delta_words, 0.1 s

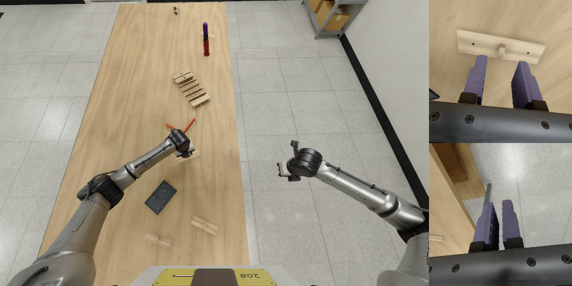R 301 662 125, 0 100 1, 100 0 0, 9. L -151 784 252, 1 100 -1, 92 0 39, 34. Base. Head 0 69. Camera 1612, 0 93 37, 100 0 0

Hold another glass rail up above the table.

R right 0 open 1 L right 1 down 5 near 1 tipaway 0 B500500500
